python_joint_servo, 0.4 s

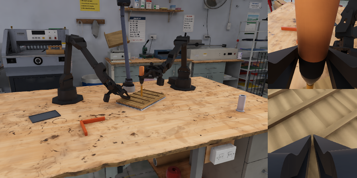R joints 47 12 128 87 31 -120, 271 -92 803, -2 74 -67, 100 2 0, 3. L joints 49 18 99 100 31 67, 357 -37 960, 13 -94 -30, -99 -14 -1, 30. Camera 1417 -471 1230, -90 33 -29, 34 94 1
right.servo_j([0.814, 0.205, 2.240, 1.523, 0.549, -2.098])
right.gripper.move(0.003)
left.servo_j([0.862, 0.306, 1.731, 1.747, 0.549, 1.165])
left.gripper.move(0.030)

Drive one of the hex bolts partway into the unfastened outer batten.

left.servo_j([0.839, 0.328, 1.773, 1.805, 0.600, 1.070])
left.gripper.move(0.020)
